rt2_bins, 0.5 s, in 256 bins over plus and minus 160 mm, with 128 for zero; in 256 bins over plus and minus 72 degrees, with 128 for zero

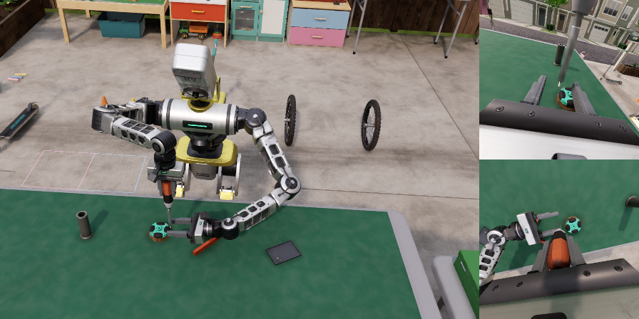R 467 -42 278, 0 0 -100, 0 -100 0, 30. L 467 -33 108, -3 -99 -14, -100 3 0, 50. Base. Camera 1525 248 1286, -78 -4 -62, -9 99 5

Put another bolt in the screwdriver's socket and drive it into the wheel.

0 128 128 128 128 128 128 255 128 134 126 128 128 128 129 128 128 128
